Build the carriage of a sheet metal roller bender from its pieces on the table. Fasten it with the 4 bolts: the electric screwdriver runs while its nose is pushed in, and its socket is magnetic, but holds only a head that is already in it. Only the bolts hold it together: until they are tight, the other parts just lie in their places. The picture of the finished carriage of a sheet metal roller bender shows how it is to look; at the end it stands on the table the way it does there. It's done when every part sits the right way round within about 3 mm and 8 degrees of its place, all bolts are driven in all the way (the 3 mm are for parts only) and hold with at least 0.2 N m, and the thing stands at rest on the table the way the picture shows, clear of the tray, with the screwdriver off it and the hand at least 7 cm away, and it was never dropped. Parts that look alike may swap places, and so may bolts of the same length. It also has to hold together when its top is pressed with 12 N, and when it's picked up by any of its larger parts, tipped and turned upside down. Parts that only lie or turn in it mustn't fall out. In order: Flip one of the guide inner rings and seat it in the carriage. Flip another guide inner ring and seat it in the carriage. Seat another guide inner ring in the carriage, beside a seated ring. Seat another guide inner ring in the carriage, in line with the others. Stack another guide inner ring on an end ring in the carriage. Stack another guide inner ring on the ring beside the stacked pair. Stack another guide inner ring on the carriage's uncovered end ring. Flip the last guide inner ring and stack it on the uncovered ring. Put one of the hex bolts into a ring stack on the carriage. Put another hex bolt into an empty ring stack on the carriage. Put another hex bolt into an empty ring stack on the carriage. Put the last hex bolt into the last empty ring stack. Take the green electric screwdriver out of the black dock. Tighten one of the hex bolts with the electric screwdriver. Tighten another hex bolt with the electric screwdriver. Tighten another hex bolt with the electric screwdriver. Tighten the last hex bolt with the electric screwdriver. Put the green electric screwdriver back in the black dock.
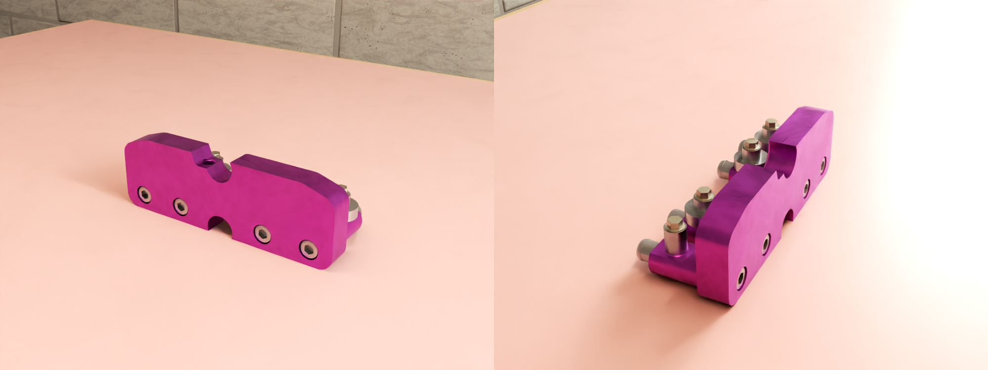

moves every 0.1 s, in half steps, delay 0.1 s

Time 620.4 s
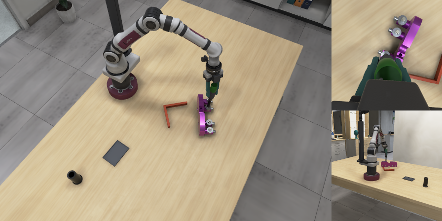C561 R556748411508597475405500468032

hold
R498510501
hold
hold
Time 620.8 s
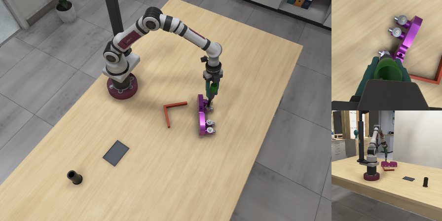C561 R555749411509596475405500468032

hold
R500508500
hold
hold
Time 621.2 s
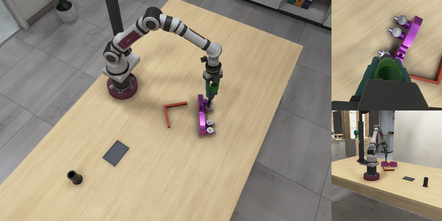C561 R556749411509596475405500468032

hold
hold
hold
hold
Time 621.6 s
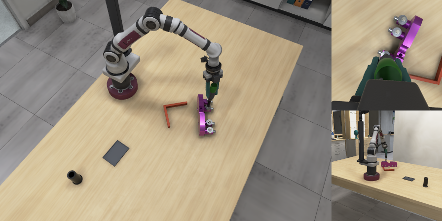C561 R556749411509596475405500468032

hold
hold
hold
hold
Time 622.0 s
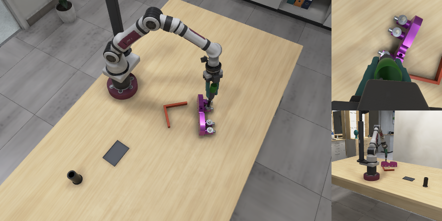C561 R556749411509596475405500468032

hold
hold
hold
hold
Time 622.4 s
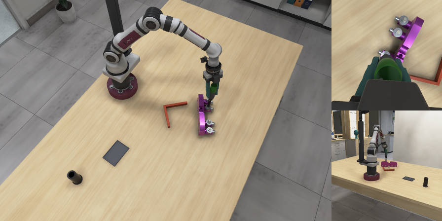C561 R556749411509596475405500468032

hold
hold
hold
hold
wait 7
